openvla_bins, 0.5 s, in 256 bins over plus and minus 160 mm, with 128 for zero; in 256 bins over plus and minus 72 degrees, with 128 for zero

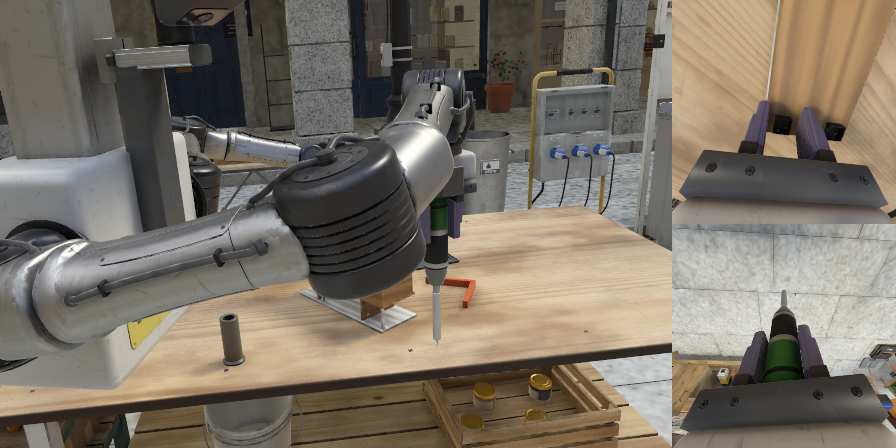R 135 7 760, 6 95 30, 95 -15 29, 33. L -25 -1 1482, 26 96 6, -77 24 -60, 33. Base. Camera 629, -6 -95 -30

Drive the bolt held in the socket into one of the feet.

128 128 128 128 128 128 1 127 119 125 128 128 128 79 128 128 128
